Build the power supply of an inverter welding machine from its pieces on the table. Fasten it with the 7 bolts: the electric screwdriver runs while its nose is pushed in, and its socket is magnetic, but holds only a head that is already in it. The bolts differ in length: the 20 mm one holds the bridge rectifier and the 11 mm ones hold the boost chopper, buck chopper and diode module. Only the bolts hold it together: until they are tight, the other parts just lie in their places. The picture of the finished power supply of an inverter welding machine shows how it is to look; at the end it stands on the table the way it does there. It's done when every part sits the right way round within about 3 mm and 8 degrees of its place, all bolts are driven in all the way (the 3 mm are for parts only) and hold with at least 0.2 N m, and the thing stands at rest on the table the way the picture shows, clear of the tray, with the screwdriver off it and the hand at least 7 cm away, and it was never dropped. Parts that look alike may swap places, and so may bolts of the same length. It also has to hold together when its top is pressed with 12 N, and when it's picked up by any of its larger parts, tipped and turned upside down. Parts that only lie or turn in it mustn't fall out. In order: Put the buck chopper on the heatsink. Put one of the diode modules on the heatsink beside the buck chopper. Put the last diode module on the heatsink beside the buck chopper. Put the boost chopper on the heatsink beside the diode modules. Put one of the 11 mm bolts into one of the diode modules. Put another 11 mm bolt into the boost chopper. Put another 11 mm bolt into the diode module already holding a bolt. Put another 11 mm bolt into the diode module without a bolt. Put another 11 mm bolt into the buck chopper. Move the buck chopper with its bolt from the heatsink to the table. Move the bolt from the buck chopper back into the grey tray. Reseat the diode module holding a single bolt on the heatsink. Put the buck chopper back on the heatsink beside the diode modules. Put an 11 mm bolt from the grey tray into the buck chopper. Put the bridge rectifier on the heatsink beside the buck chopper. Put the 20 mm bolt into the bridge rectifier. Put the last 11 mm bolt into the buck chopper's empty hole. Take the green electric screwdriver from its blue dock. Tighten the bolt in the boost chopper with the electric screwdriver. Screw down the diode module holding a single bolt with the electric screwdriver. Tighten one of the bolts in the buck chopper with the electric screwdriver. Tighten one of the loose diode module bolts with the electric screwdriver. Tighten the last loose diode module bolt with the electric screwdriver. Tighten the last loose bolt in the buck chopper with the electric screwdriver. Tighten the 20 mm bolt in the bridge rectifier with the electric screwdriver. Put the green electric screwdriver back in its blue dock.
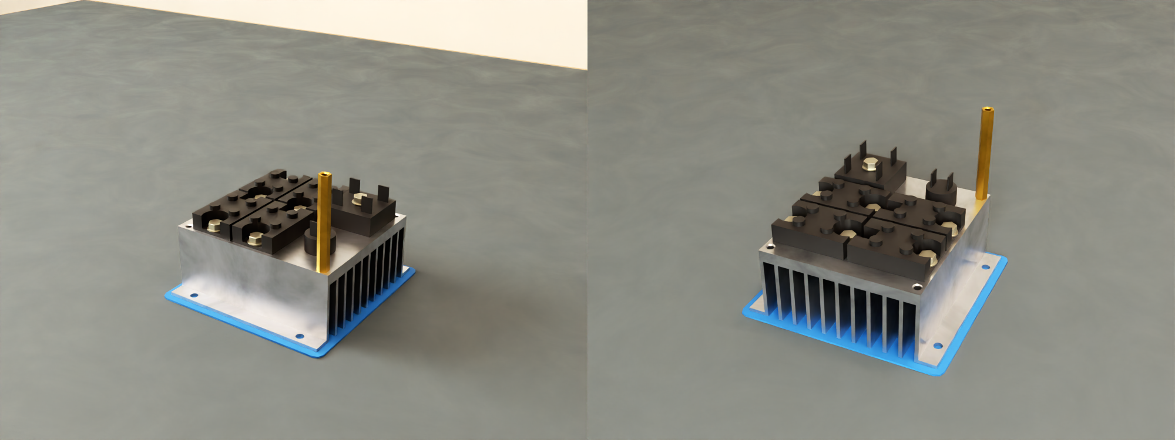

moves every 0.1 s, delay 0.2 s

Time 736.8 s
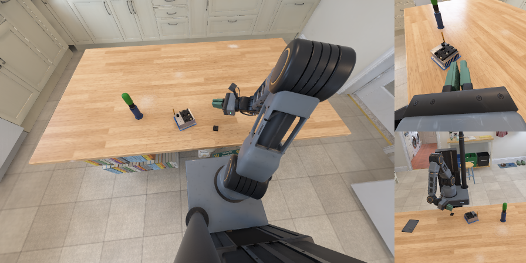C562 R515632361410529532529486595006e547543306

R447509493496501510500
R454512493497500508500
R463514494497500506500
R474514496498500504500
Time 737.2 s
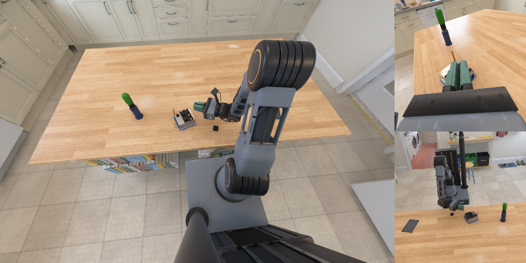C562 R492634358407515533533498595006e537547314

R484513498
R493511499
R498508499
hold
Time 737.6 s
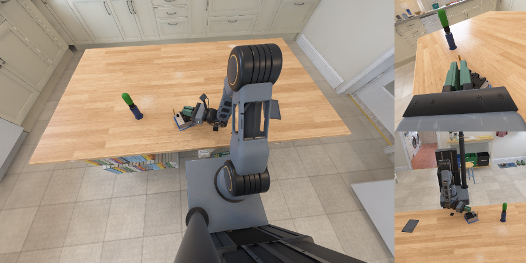C562 R479640356406509532533503595006e529553321

R500502500
hold
R501501500
hold
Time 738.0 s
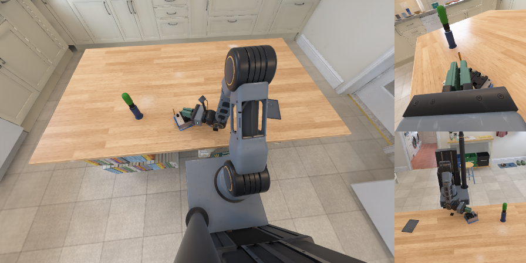C562 R479642356406510532533503595006e528555323

hold
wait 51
R500501500
R500503500
R500505500
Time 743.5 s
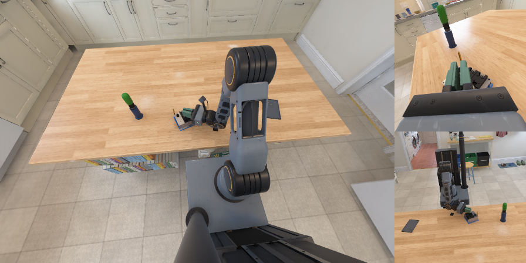C562 R479642356406510532533503595006e528555323

R499506499
R499506499
R499505499
R500504499
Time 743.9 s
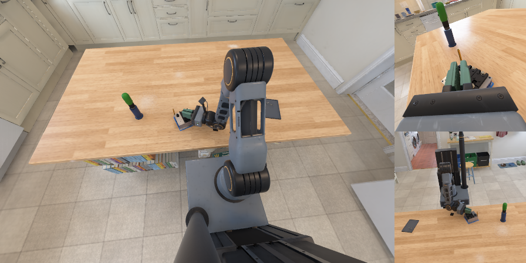C562 R479645356406510532533503595006e528556325

R500503500
R500502500
hold
R500501499
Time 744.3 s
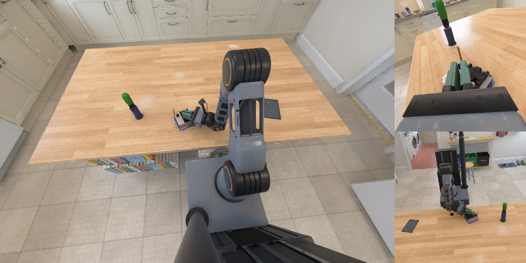C562 R479646356406510532533503595006e528558326

hold
hold
hold
hold
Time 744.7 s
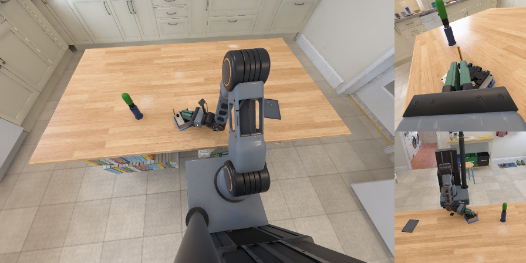C562 R479647356406510532533503595006e528558326

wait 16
R500500500500500500518
hold
hold
hold
hold
hold
hold
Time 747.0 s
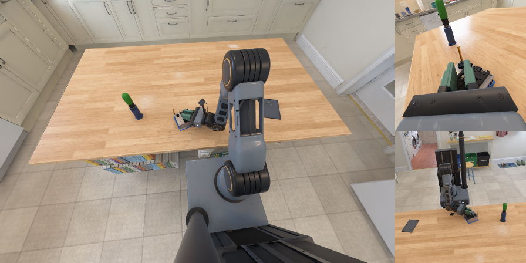C562 R479647356406510532533503595022e528558326

hold
hold
hold
hold
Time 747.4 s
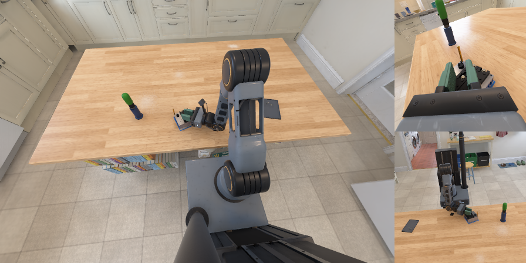C562 R479647356406510532533503595024e528558326

hold
hold
hold
hold
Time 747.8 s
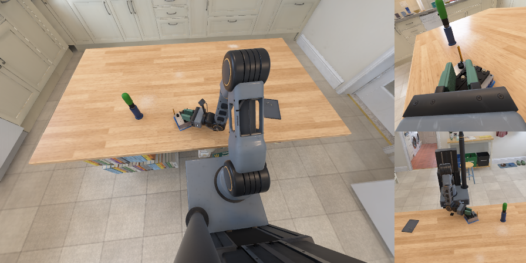C562 R479647356406510532533503595024e528558326

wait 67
R500498500
R500496501
R501493500501499500500
R503491499501498499500
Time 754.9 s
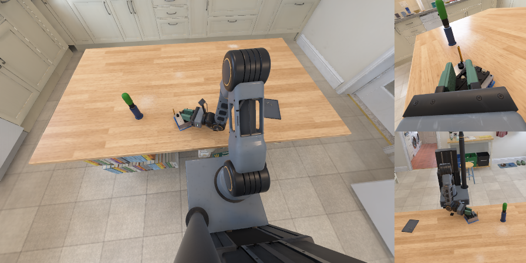C562 R479646356406510532533503595024e528558326

R506489497502495498528
R510488496504492496500
R515490495506488493500
R519492493508484489500
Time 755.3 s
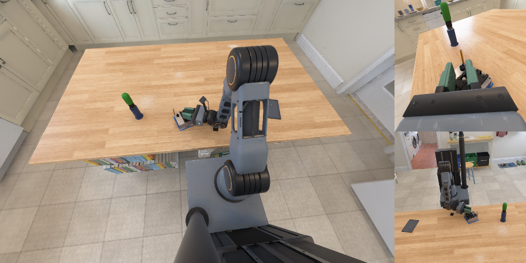C562 R480642355404511527527500596024e530555323

R522496492510481486500
R524498491512479484500
R525500491513477483500
R526502492514476481500
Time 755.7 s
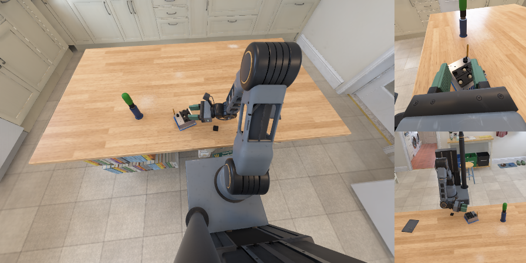C562 R489639352403525506502485599047e536549317

R527504492515475479500
R527504491515474478500
R528505492514474477500
R528507493514473476500
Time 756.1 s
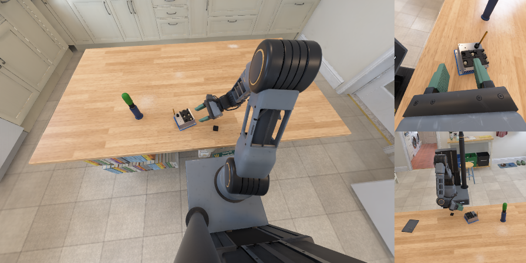C562 R500640348417553482462470587052e538544310

R528509493513471477500
R527511493511470477500
R526513494510471478500
R523514495508472480500
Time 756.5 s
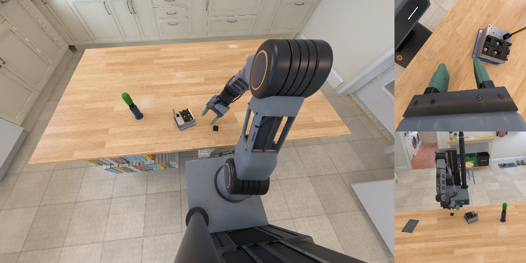C562 R512644344450581468422475558052e537541303

R519514496505476484500
R514513498503482488500
R509511499502488492500
R504508499501493496500
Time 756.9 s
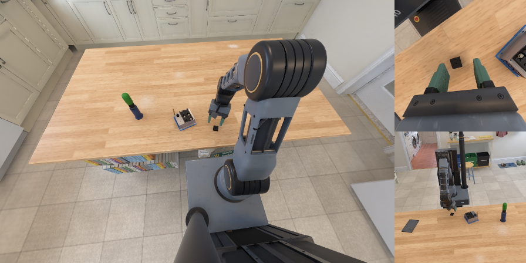C562 R522649343486593466403494523052e533541302

R501505499
hold
hold
R500500500
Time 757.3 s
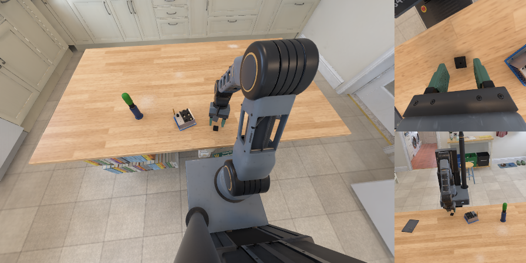C562 R523652342494594466401499514052e532541304

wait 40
R500501500
R500503499
R500506498500500499485
R500509497500501499500
R499512496
R500512496500501500500
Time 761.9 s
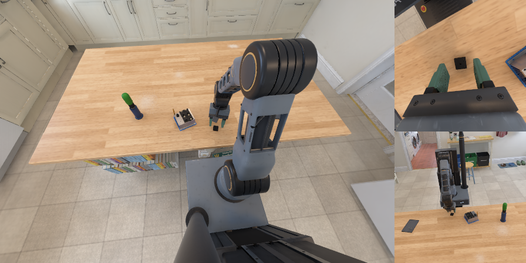C562 R523654342495594466401500514052e532542305

R500511496
R500510497
R500508498
R500506499
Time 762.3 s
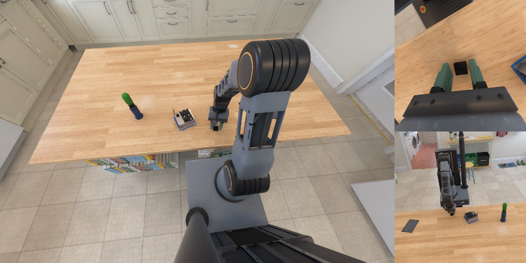C562 R523659340495594466401500516037e531543308

R500504499
R500502498
R500501499
hold
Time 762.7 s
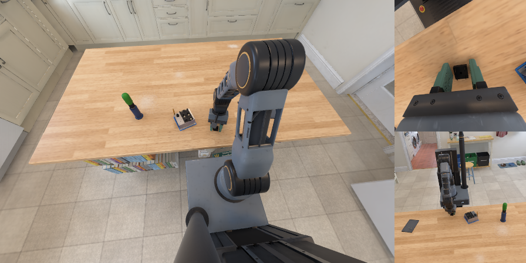C562 R523662340495594466401500516037e531544310

R500500500500500500463
hold
hold
hold
hold
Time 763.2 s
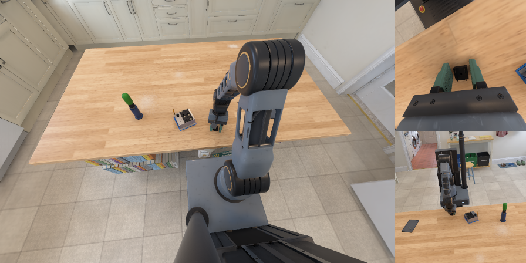C562 R523662339495594466401500516037e531544310

hold
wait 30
R500499500
R500496500
R499490500501502500500
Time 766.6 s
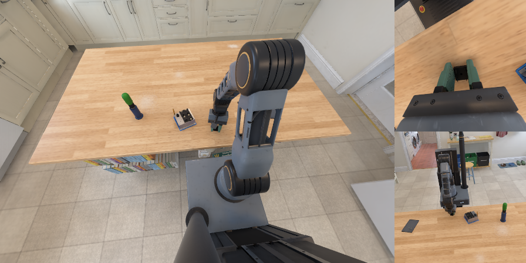C562 R523662339495594466401500516028e531544309

R496484500502504499500
R490477501504508499500
R483470503506513500500
R475467504508519501500
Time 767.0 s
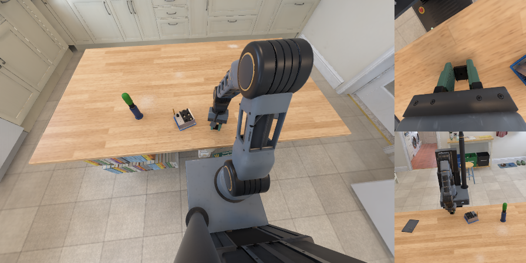C562 R522657339494595468402501520028e531542306

R468468506508523502500
R460473508506525503500
R453480509503525504500
R447489508499525504500
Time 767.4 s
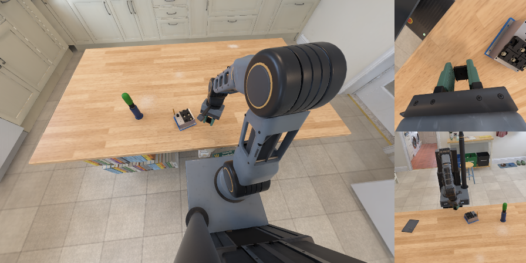C562 R510643341486597482412496547028e531537292

R445497508496524504500
R447505507494523504500
R451510507493522504500
R460513506493518503500
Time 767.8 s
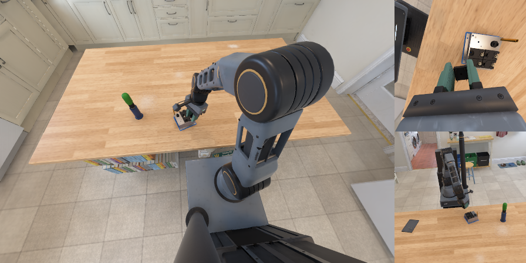C562 R488639345476596487435494575028e527537291

R471514504495513502500
R483514502497508501500
R493512502
R498509501499501500500
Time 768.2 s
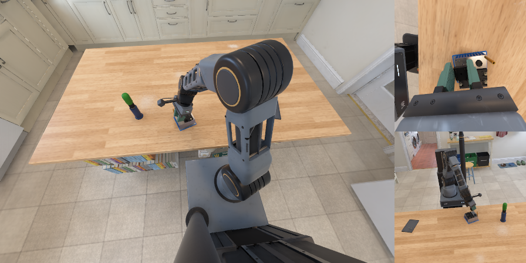C562 R473644347469594485455499589028e520541298

R500505501
R500503500
hold
hold
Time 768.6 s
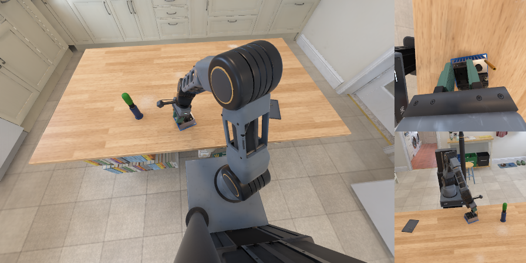C562 R472647347469594485456500590028e518542301

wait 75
R501501500
R501502500
R501504500
R501506501
R500507501
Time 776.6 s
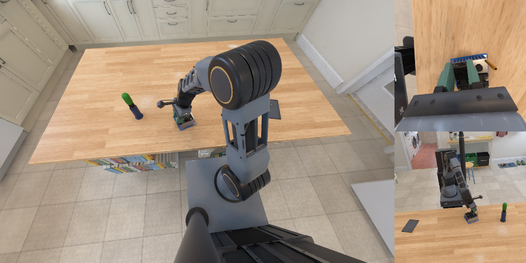C562 R472648347469594485456500590028e518543302

R500506500
R500505499
R500504500
R500503500
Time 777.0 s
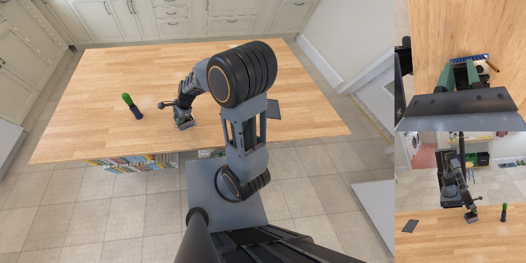C562 R472651347469594485456500590028e517544303

R500502500
R500502500
hold
hold
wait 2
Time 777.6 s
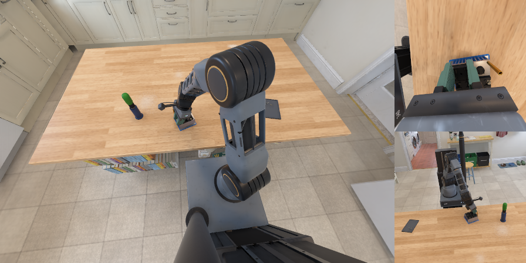C562 R472652347469594485456500590028e516544304

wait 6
R500501500
R500501500500500500515
R500501500500500500511
hold
hold
hold
hold
hold
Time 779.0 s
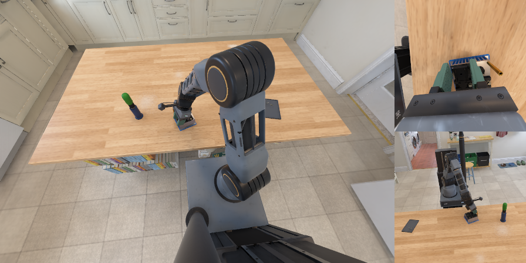C562 R472652347469594485456500590039e516544304

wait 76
R500499500
R500497500
R501494500
R504491501
R508489502500500500496
R516487505
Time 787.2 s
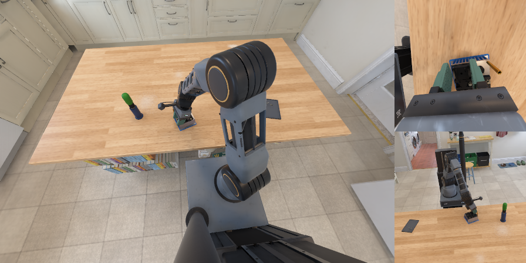C562 R472651347469594485456500590039e517543303

R526485508501500500500
R536486512502500499506
R543489513
R548492513502501499500
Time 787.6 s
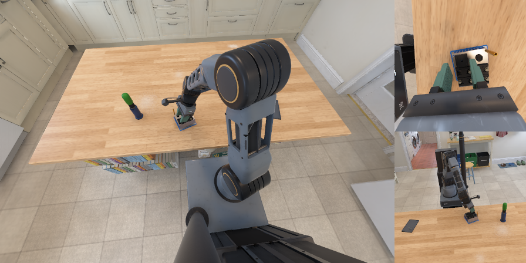C562 R479645349469594485456499590035e521541300

R551494513502501498500
R552495514502501498500
R552496516502501498500
R552497515501501498500
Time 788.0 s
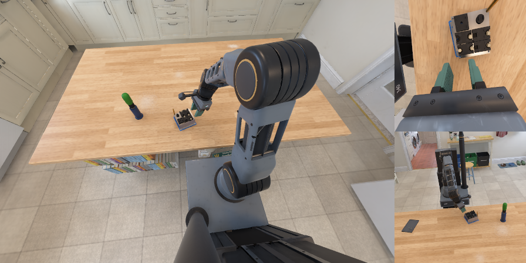C562 R499641355470595489457497590035e529539298

R552499514501501497500
R551500515
R552500515501500498500
R552500516501500497500
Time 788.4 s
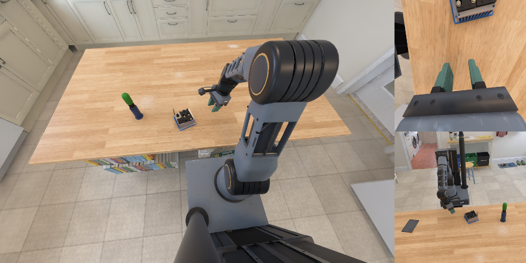C562 R521640361472596491459496591035e535539299

R552500516501499497500
R553499516502498497500
R554500515502498497500
R554503514501497497500
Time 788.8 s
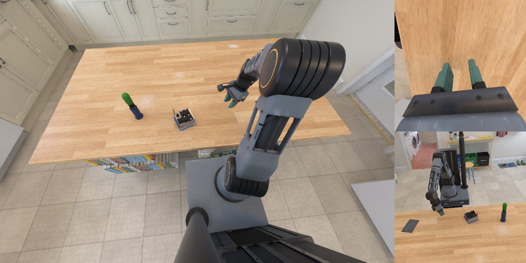C562 R543640367475596492458496591035e542542304

R553506515501497497500
R551509515501496497500
R549511515500495497500
R549514515500495497500
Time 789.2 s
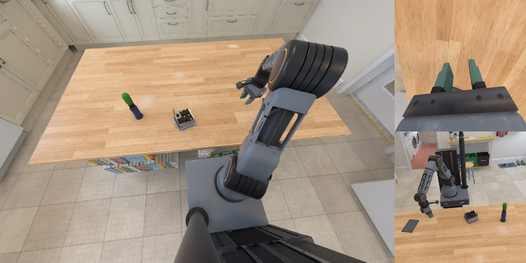C562 R565640373478597493454496589035e551546310

R549517515500495497500
R546518513500495497500
R542517511501495497500
R533515508501495497500
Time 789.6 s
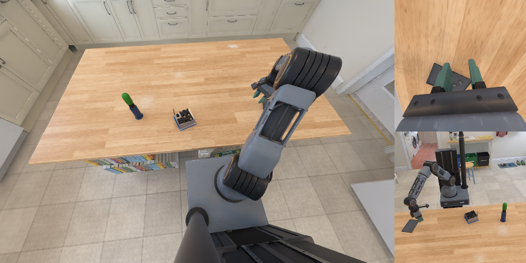C562 R586646379482598492448498585035e561555318

R524514507
R513512505500498499500
R505508502
R501504501
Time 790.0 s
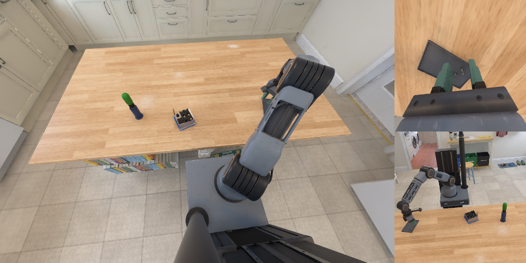C562 R601652383486599491443499582035e568564323

hold
hold
hold
hold
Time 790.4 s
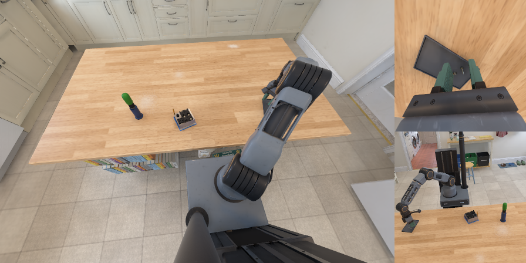C562 R602655384486599491442499581035e569566324

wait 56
R500500500500500500478
R500502500
R500504500
R500506500
R500507500500499500500
R500508499
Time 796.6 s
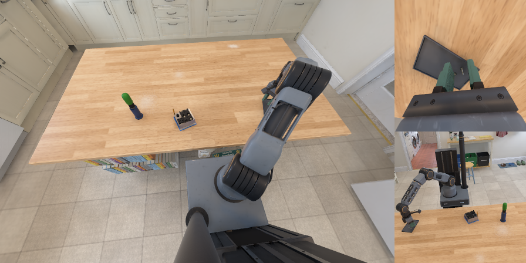C562 R602656384486599491442499581026e569567324

R501508500
R501508500
R500508500
R500506500
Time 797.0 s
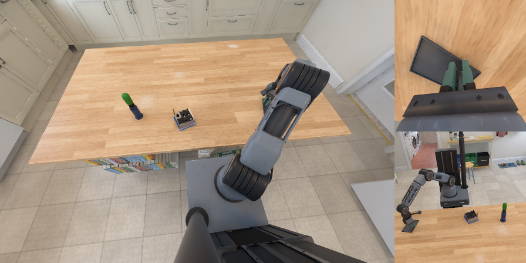C562 R602659384487599491441499581013e570568325

R500504500
R500503500
R500503500
hold
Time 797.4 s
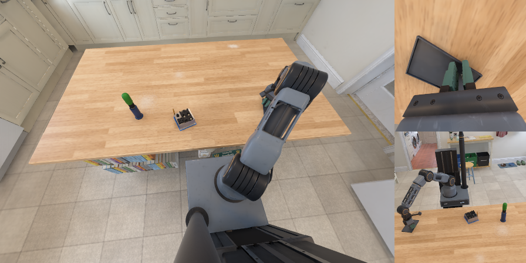C562 R603661384487599491441499581013e571570326

hold
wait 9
R500500500500500499487
hold
hold
